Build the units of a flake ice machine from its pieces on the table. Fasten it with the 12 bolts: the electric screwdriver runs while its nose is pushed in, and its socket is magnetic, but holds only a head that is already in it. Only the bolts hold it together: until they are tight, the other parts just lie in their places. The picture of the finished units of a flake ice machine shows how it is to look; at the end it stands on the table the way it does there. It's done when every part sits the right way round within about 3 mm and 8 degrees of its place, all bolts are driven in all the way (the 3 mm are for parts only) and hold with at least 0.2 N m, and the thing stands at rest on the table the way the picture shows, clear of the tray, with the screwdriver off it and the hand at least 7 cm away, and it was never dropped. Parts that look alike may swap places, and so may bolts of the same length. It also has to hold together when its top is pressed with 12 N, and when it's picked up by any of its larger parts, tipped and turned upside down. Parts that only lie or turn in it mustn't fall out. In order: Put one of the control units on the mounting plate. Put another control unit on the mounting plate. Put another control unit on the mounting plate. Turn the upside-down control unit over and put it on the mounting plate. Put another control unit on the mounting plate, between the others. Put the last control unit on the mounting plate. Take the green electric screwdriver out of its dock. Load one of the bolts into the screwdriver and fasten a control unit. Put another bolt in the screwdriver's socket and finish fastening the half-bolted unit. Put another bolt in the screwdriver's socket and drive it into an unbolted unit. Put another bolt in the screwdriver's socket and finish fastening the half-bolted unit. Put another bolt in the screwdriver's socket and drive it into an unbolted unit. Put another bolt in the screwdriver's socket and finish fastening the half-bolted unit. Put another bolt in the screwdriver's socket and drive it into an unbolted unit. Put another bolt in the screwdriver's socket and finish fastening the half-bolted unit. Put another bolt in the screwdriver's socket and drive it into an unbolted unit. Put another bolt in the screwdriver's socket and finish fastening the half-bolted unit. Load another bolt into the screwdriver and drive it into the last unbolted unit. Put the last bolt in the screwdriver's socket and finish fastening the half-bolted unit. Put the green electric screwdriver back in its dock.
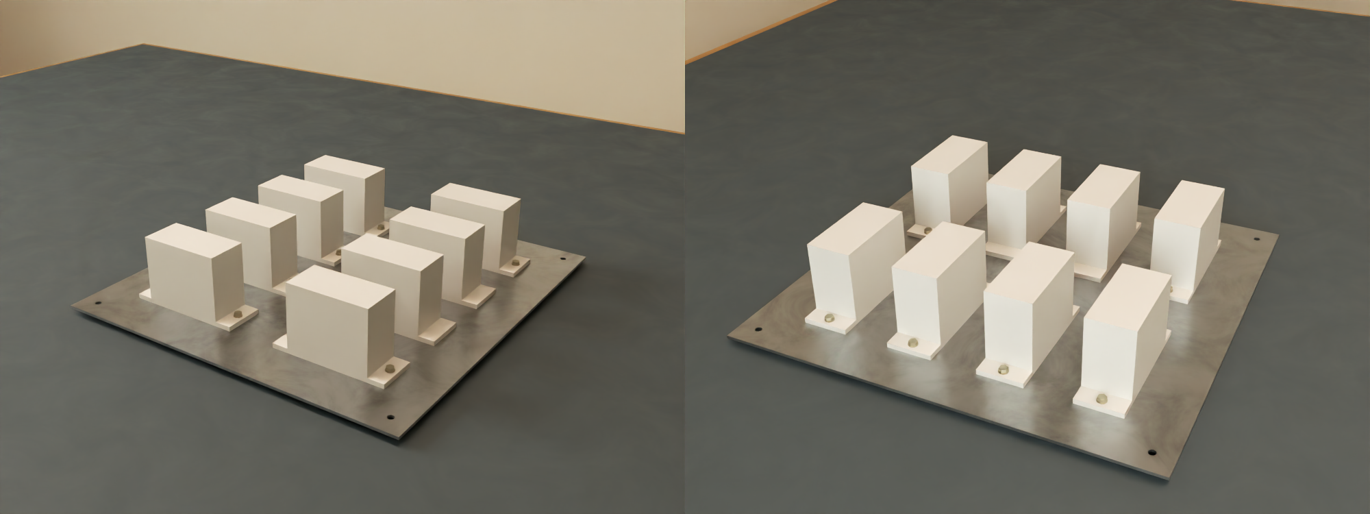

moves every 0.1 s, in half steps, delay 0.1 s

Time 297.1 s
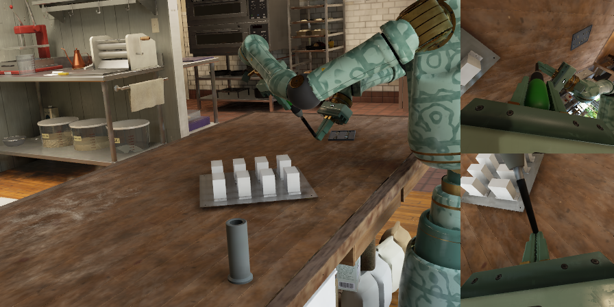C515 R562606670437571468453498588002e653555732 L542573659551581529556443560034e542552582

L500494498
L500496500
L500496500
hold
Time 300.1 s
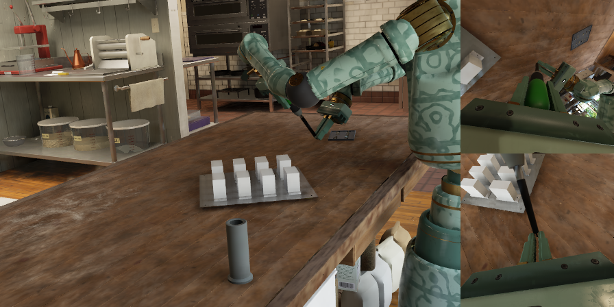C515 R561605669437570468453498588016e652555732 L541572659551581529556444560034e542551582

hold
hold
L500496498
R502498500
L498496498
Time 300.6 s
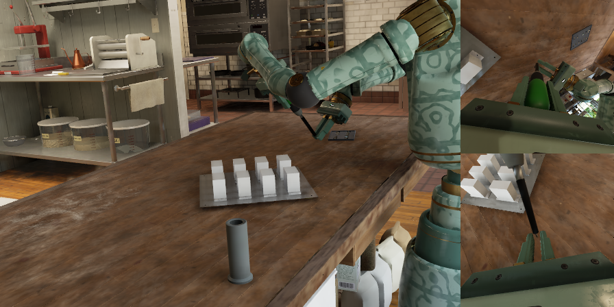C515 R561605670437570468453498588014e652555732 L541571659551581529556443560034e542551582

R506494504 L494488496
R517482513 L485470489
R527474529502502498500 L475454475500498502500
R537478552504510492500 L460440458496490506500
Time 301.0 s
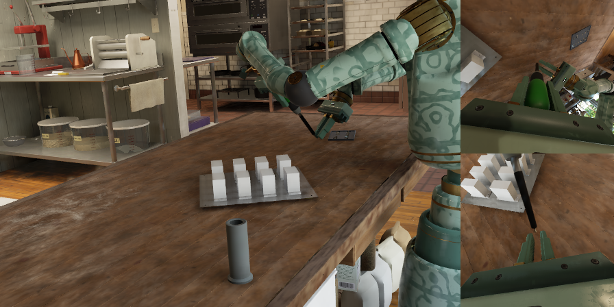C515 R563604671437570468453498588014e654553733 L539569658551581529556443560034e540549581

R539490572507518486500 L449438440492484510500
R540496582509524480500 L443444429491478512500
R538502586509526478496 L442452421491476514500
R538506588509526476500 L444456415489474515500
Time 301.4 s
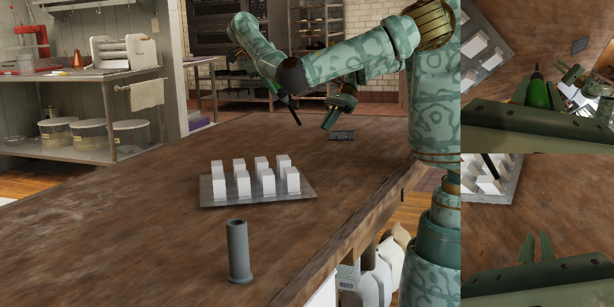C515 R571601685441577478463498593014e662546738 L529557646542586530553450569034e535539571

R538508590507526476500 L444462411487474515500
R536506588507528476500 L442470407487474515500
R536508586505528474500 L441476403487474513500e501470434
R534512588503528474500 L439480403485474513500
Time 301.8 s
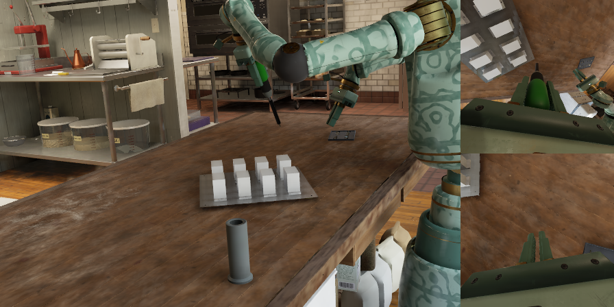C515 R580602706454588495484498599009e669538742 L515549625524593529542463583034e533529552

R534514590503528474500 L441484403482472511500
R536514590503526474500 L445490402482472511500e511464437
R534514586501526474500 L449498400484474511500
R534518584499528474500 L449508398482474511500
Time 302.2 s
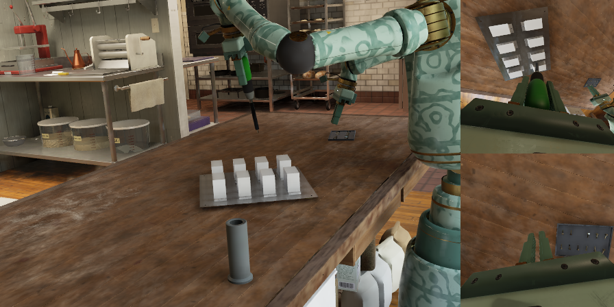C515 R588605725471596503504498600009e671535743 L503547605511597521526477594034e535523539

R532520579497526476500 L449520404482472509500
R532526579497526476500 L448534414482472507500
R529530573497526476500 L448552426482472505500
R525530563497522480500 L451572440480472505500
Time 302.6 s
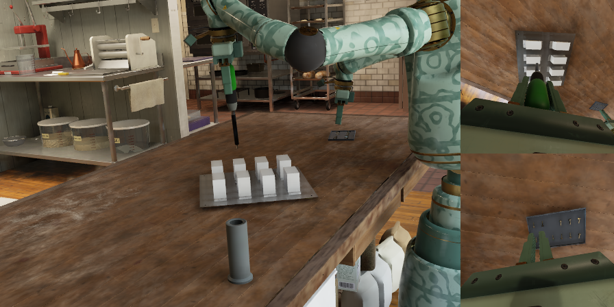C515 R594610742490599504523498597009e668535742 L492552585502600510508490599034e537524532

R518528547497516486500 L462582456482476505500
R514526533498510490500 L477586479
R507520518 L490580496498496502500
R504510508500502498500 L496566508
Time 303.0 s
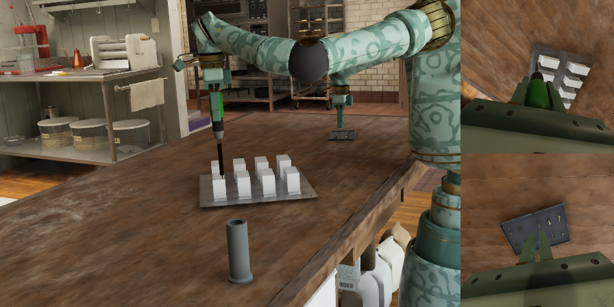C515 R598615750500600502533498594009e665536742 L485568578499600500495500600034e538530532

R502502502 L500544510
L502520506
hold
L502498502
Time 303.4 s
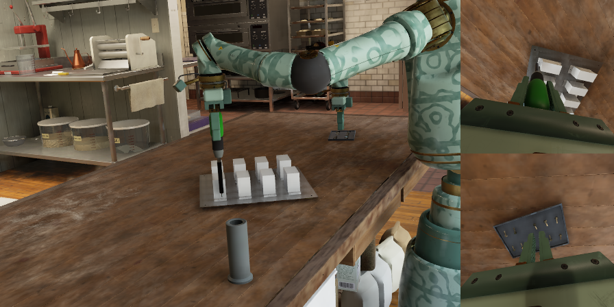C515 R598617751501600502534498594009e665537742 L484578579499600500494500600034e539535533

hold
hold
hold
hold
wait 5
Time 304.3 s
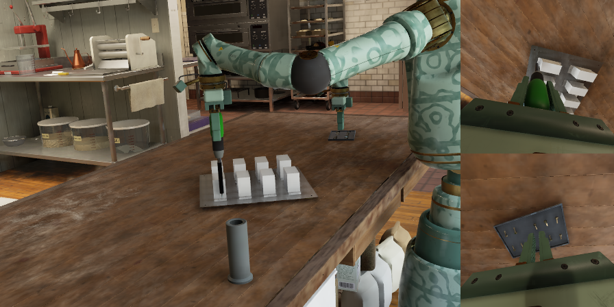C515 R598617751501600502534498594009e665537742 L484578579499600500494500600034e539535534

hold
hold
hold
hold
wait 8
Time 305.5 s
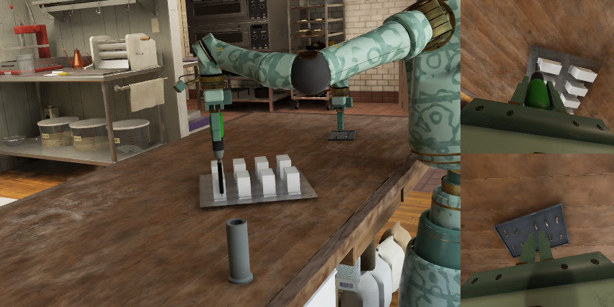C515 R598617751501600502534498594009e665537742 L484578579499600500494500600034e539535534

hold
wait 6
L498496502498500500500
L494496506
L494496506
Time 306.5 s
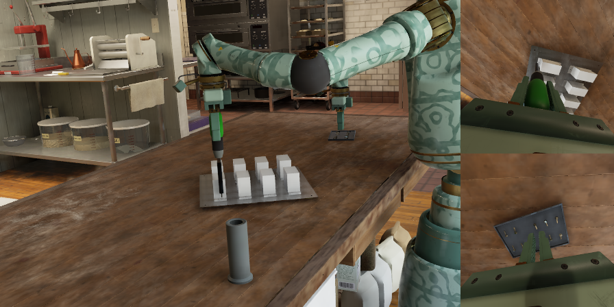C515 R598617751501600502534498594009e665537742 L484578580499600500494500600034e539535534

L494498504
L496500502
hold
L502500500
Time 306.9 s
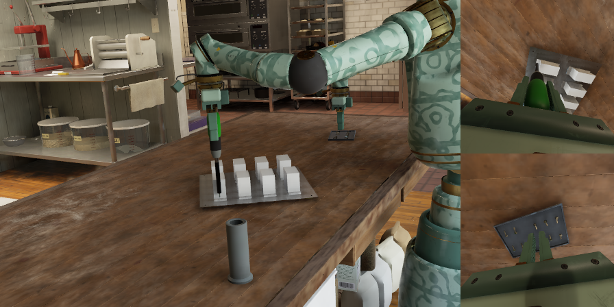C515 R598617751501600502534498594009e665537742 L482579581499600499494500600034e538535536

L502500498
L500500498
hold
hold
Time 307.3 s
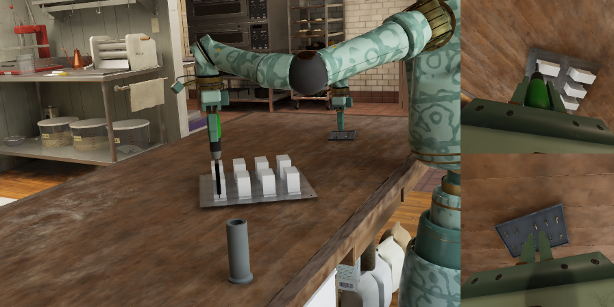C515 R598617751501600502534498594009e665537742 L482579580499600499494500600034e538536536

L502498500
hold
L502500500
hold
L502500500
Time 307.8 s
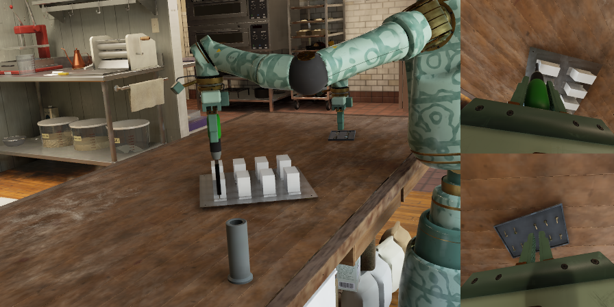C515 R598617751501600502534498594009e665537742 L482580580499600499494501600034e538536536

L502500500
L502502500
L500502500
L500504500
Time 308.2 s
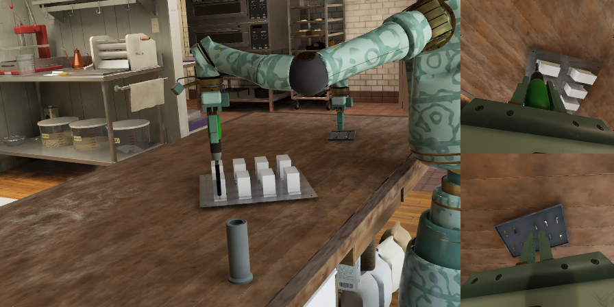C515 R598617751501600502534498594009e665537742 L482580581499600499494501600034e538536536

L500498500
hold
hold
hold
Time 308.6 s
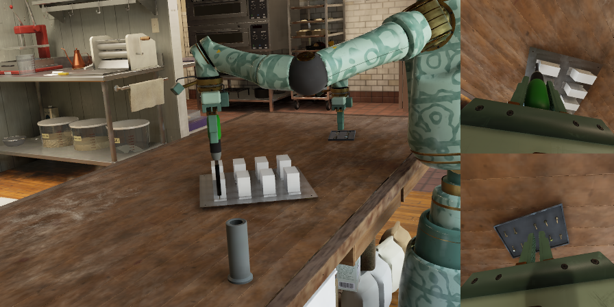C515 R598617751501600502534498594009e665537742 L482580581499600499494500600034e538536536

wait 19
L502498500
L502500502
hold
L502500502
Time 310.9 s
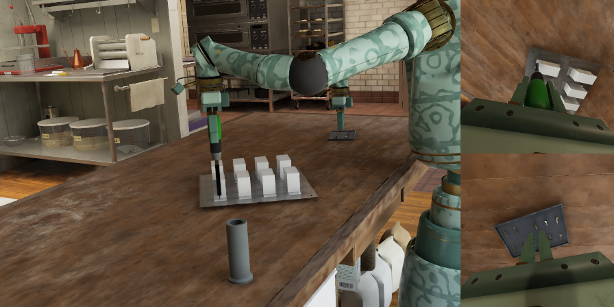C515 R598617751501600502534498594009e665537742 L482580581499600499494501600034e538536536

hold
L504500502
L502500500
hold
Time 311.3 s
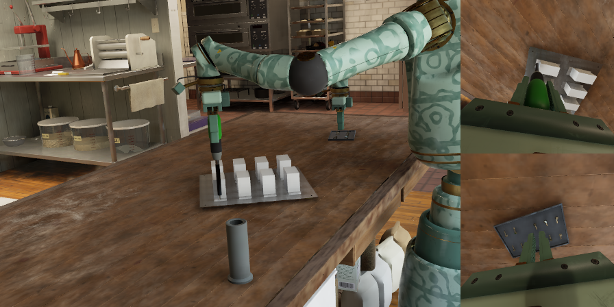C515 R598617751501600502534498594009e665537742 L483580581499600499494501600034e538536536

hold
L500500498
hold
hold
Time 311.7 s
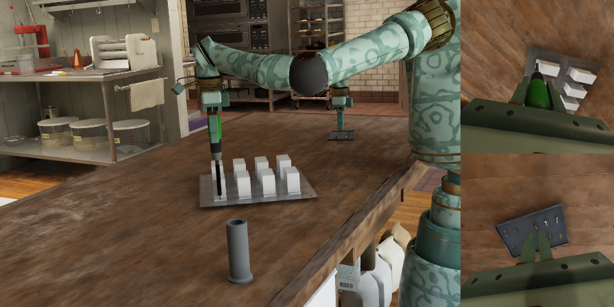C515 R598617751501600502534498594009e665537742 L483580581499600500494500600034e538536536

L500500498
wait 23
L498500500
hold
L498500502
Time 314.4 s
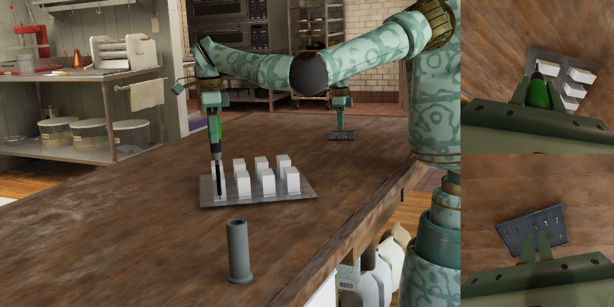C515 R598617751501600502534498594009e665537742 L482580581500600500494500600034e538536537

L498500500
hold
L500500500
L502500500
